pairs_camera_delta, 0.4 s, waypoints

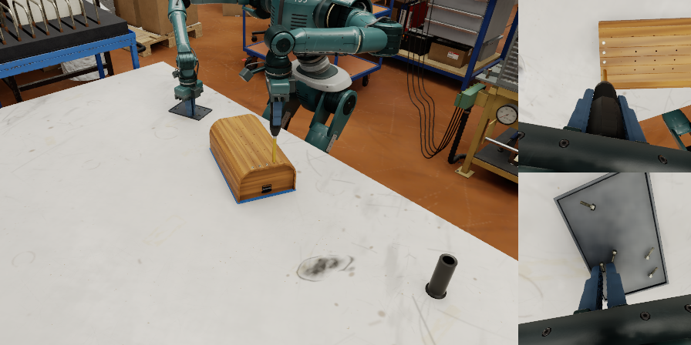R -266 -235 1655, -1 80 60, 58 -48 66, 7. L 45 -149 1133, -1 80 60, -10 -60 80, 31. Base. Camera 1586, 1 -80 -60

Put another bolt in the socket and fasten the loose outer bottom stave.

R: position x=+0 y=+1 z=+1 rotation rx=+0.0 ry=-0.1 rz=+0.0 grip=-3 | L: position x=+0 y=+3 z=+2 rotation rx=+0.2 ry=-0.1 rz=+0.1 grip=-31 | base forward=+0 left=+0 turn_left=+0.0
